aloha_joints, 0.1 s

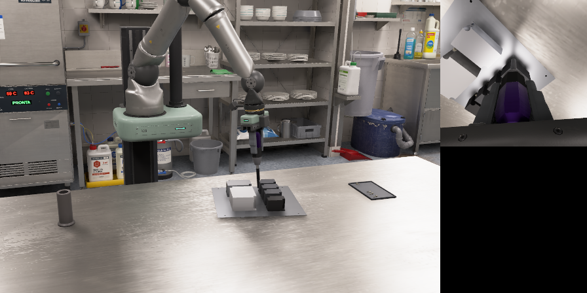R joints -24 36 17 113 -24 27 22, 429 307 155, 10 7 -99, -60 80 -1, 31. Torso joints 582. Base. Camera 1755 -285 595, -90 31 -29, 32 95 2
[-0.422, 0.630, 0.305, 1.980, -0.417, 0.472, 0.390, 0.28, 0.582, 0.000, 0.000, 0.000]

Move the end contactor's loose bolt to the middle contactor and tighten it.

[-0.386, 0.634, 0.348, 1.989, -0.467, 0.474, 0.257, 0.19, 0.582, 0.000, 0.000, 0.000]
